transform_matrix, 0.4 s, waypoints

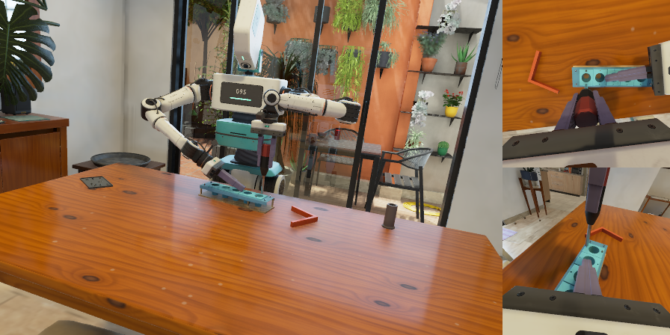R 377 129 65, -14 86 -49, 99 16 1, 0. L 358 212 176, -1 1 -100, 2 -100 -1, 34. Base. Camera 1725 634 500, -92 -32 -23, -35 93 10
right matrix: -0.086 0.987 -0.139 0.377 0.482 0.164 0.861 0.129 0.872 0.007 -0.489 0.065; gripper: 0.000
left matrix: 1.000 0.020 -0.010 0.358 0.020 -1.000 0.006 0.212 -0.009 -0.007 -1.000 0.176; gripper: 0.034
base: 0.000 0.000 0.000

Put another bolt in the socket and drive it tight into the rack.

right matrix: -0.084 0.987 -0.140 0.376 0.487 0.163 0.858 0.129 0.869 0.004 -0.495 0.061; gripper: 0.004
left matrix: 1.000 0.022 -0.004 0.357 0.022 -1.000 0.004 0.213 -0.003 -0.004 -1.000 0.176; gripper: 0.000
